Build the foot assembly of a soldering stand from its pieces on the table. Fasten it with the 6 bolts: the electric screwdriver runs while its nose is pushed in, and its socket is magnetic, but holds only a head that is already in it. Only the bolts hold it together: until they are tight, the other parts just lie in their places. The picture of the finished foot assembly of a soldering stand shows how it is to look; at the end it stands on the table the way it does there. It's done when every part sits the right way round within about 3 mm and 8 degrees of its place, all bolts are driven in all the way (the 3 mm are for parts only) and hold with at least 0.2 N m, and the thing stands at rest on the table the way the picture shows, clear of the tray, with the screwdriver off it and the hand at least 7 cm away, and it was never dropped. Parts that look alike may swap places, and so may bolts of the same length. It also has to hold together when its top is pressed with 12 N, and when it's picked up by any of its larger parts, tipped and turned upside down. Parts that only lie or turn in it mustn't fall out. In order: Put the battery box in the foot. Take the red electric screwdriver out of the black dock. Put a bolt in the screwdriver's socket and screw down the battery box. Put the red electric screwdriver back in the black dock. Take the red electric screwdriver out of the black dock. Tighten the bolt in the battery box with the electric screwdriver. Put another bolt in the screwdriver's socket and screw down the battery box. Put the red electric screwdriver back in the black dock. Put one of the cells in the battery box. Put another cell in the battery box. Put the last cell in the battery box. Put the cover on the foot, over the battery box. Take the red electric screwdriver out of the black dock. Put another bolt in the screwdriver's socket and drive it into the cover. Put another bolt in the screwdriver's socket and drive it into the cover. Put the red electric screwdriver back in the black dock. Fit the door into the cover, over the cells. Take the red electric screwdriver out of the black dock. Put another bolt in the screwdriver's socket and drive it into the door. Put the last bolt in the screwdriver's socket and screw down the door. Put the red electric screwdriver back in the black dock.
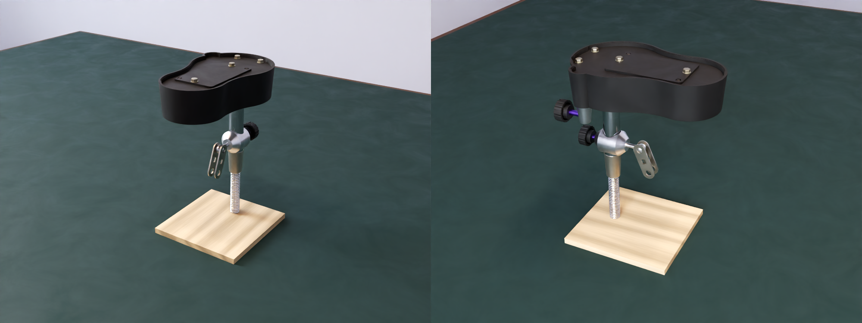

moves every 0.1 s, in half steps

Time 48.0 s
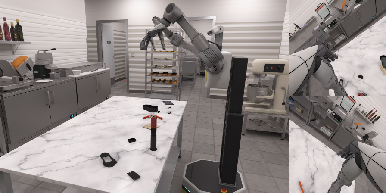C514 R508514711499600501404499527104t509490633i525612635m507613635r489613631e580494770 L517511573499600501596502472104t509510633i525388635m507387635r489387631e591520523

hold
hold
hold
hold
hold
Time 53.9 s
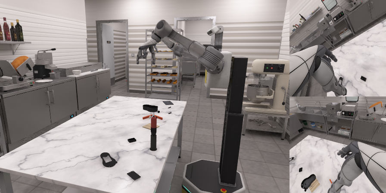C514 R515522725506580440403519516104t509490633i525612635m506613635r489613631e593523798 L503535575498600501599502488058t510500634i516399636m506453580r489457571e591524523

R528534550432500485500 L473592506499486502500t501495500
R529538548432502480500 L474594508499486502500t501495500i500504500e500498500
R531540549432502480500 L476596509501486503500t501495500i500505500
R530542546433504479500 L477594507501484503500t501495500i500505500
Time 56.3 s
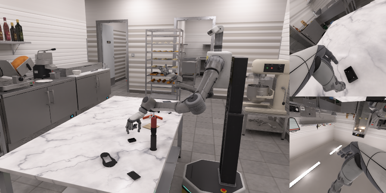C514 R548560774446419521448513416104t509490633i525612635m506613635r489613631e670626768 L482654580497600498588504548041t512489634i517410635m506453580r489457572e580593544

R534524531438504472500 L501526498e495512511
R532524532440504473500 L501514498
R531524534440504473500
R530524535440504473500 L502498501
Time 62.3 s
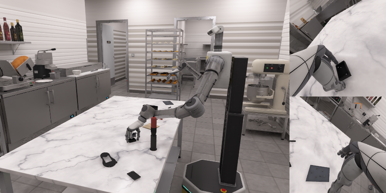C514 R582606826498600500402498521104t509490633i525612635m506613635r489613631e674603796 L481669579496600499587504550038t513486634i516411635m506453580r489457572e580599550

Li500505500
Li500505500
Lt500499500i500505500
Lt500498500i500505500
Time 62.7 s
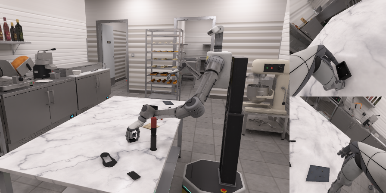C514 R582606826498600500402498521104t509490633i525612635m506613635r489613631e674603796 L481669579496600499587504550032t513484634i516418635m506453580r489457572e580599550

Lt500501500i500501500
Lt500494499i501506499m500500499r500500499
Lt500488498i501512498m500500496r500500497
Lt501484498i502515497
Lt500486498m500500497r500500497
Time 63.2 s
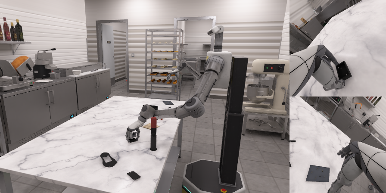C514 R582606826498600500402498521104t509490633i525612635m506613635r489613631e674603796 L481669579496600499587504550030t513482634i517419635m507453577r489457569e580599550

Lt501484498i501516497m500500497r500500497
Lt501484498m500500497r500500497
Lt501484498m500500497r500500497
Lt501484498m500500497r500499497
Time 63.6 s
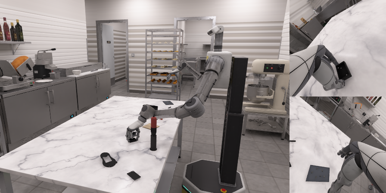C514 R582606826498600500402498521104t509490633i525612635m506613635r489613631e674603796 L481669579496600499587504550030t513483634i516420635m507453573r489457565e580599550

Lt501484497m500500497r500499497
Lt501484497m500500497r500499497
Lt501484497m500499497
Lt501484498r500499498
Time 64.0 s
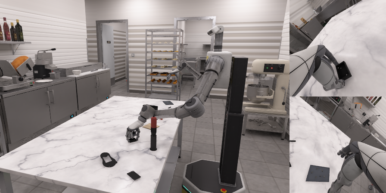C514 R582606826498600500402498521104t509490633i525612635m506613635r489613631e674603796 L481669579496600499587504550030t513482634i516420635m507452569r489455562e580599550

Lt501484498
Lt501484498r500498499
Lt501484497
Lt501484497
Lt500484497
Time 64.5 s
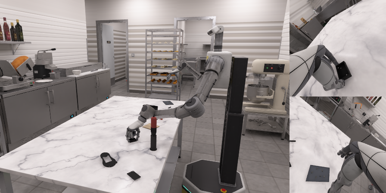C514 R582606826498600500402498521104t509490633i525612635m506613635r489613631e674603796 L481669579496600499587504550030t513482634i516420635m507452568r489453560e580599550

Lt500484498
L501496498t500484498
L501492498t500484498
L500482500t500484497
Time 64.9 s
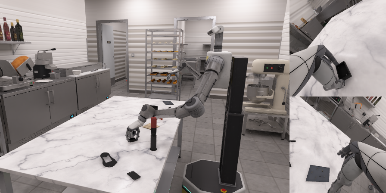C514 R582606826498600500402498521104t509490633i525612635m506613635r489613631e674603796 L481668579496600499587504550030t513482634i516420635m507452568r489453560e580599550

L503470503501502498500t500484497
L506452511501504498500t500484497
L508436521502508496500t500484498e488468479
L512422532502514495500t500484498
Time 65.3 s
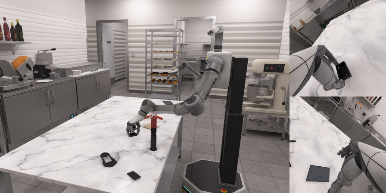C514 R582606826498600500402498521104t509490633i525612635m506613635r489613631e674604796 L482657583498600500589502546030t513482634i516420635m507452568r489453560e579595546

L519416541503520493500t500484498
L520416548503522493500t500484497
L521420556503524493500t500484497
L524424559503528493500t500484497e480458487
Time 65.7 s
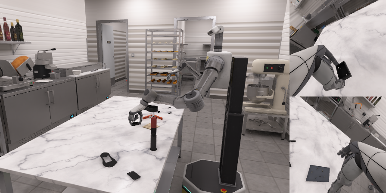C514 R582606826498600501402498521104t509490633i525612635m506613635r489613631e674604797 L486640593502600502595498531030t513482634i516420635m507452568r489453560e577587542

L527426558503530493500t500484497
L529426561505532494500t500484497
L531430567504532495500t499484498
L533436572503536497500t499484498
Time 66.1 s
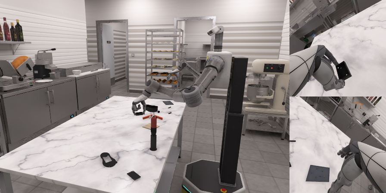C514 R582606826498600501402498521104t509490633i525612635m506613635r489613631e674604796 L492626607505600503599494508030t513482634i516420635m507452568r489453560e573580540

L534444577503538497500t499484498
L535452584504542500500t499484497
L537460589504544502500t499484497
L540474591503544503500t499484497
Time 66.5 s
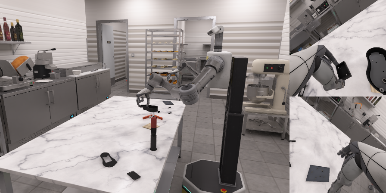C514 R582606827498600501402498521104t509490633i525612635m506613635r489613631e674604796 L499617624505600502598495478030t513482634i516420635m507452568r489453560e569577542

L541488589504544506500t499484497i502516497e477506522
L539502583503544508500t499484497
L536514576503540508500t499484497
L529522561503532508500t499484497
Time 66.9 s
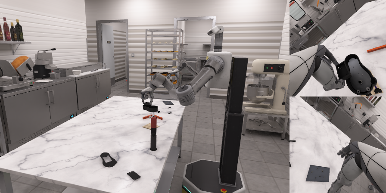C514 R582606827498600500402498521104t509490633i525612635m506613635r489613631e674604797 L507618641500600502587501451030t513482634i516420635m507452568r489453560e565580547

L524524548504524506500t499484497
L517520532502516505500t499484498
L510514518501510503500t499484498
L504506506t499484498
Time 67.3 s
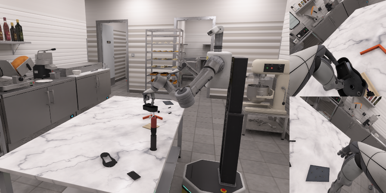C514 R582606827498600500402498521104t509490633i525612635m506613635r489613631e674604797 L509622648498600503581504442030t513483634i516420635m507452568r489453560e565584550

Lt499484497
Lt499484497
Lt499484497
Lt499484497
Lt499484497
Lt499484497
Lt499484497
Lt499484498
Lt499484498
